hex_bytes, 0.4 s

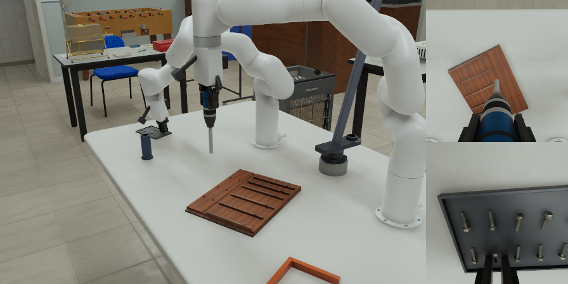R -249 658 1772, 17 97 16, -69 0 73, 10. L -20 337 1127, 0 100 0, -48 0 88, 37. Camera 688, -1 39 92, 100 3 0

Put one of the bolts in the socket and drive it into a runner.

7F78047DB800800800F24800800800800800800B0E
